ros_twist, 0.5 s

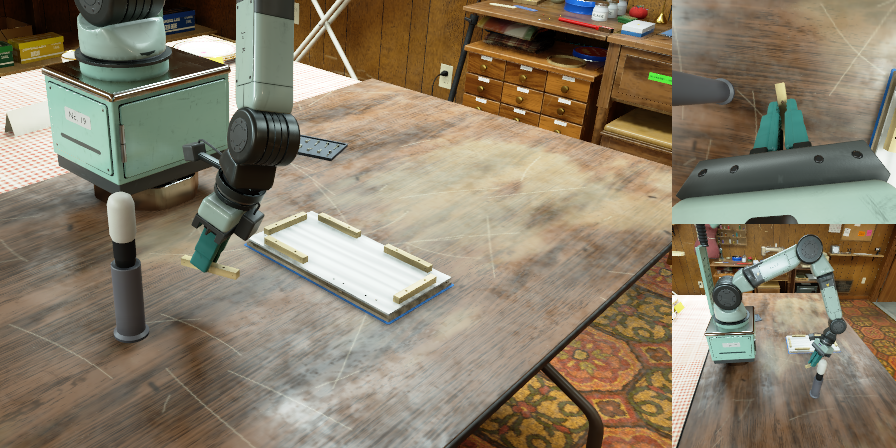R 377 -178 76, -39 -13 -91, -30 95 -1, 10. Camera 1155 -823 655, -57 68 -46, 75 66 5

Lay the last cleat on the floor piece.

twist: {linear: {x: 0.144, y: 0.169, z: 0.013}, angular: {x: 0.01, y: -0.02, z: -0.35}}
gripper: {position: 0.000}
